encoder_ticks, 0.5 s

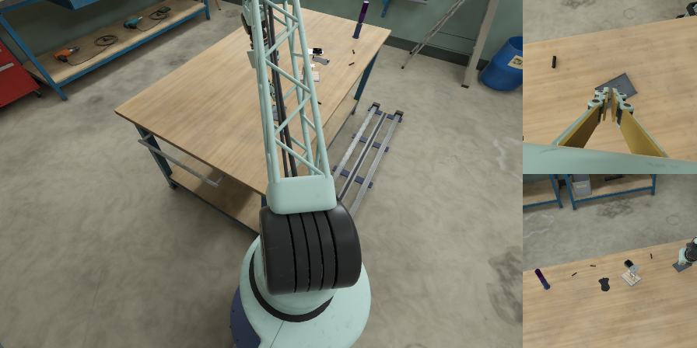R joints 51 64 70 -18 66 -22, 494 -740 82, -42 7 -90, 31 95 -8, 6. Torso joints 166. Base. Camera 19 149 825, 31 -49 -81, -84 -54 0
2634,2774,2845,1838,2801,1799,6,166,0,0,2048

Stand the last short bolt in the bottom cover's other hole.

2551,2819,2766,1640,2977,1759,5,166,0,0,2048
